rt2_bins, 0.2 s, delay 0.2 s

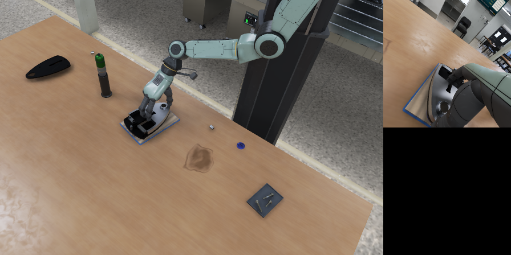R 116 -471 42, 1 1 -100, 77 -64 1, 99, tips 20 -2 149, 30 116 150, 8 116 150, -13 52 68. Base. Camera 973 -292 998, -63 -3 -77, -13 99 7

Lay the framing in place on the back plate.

0 128 128 128 128 128 128 69 128 128 128 128 128 128 128 128 128 128 128 128 128 128 128
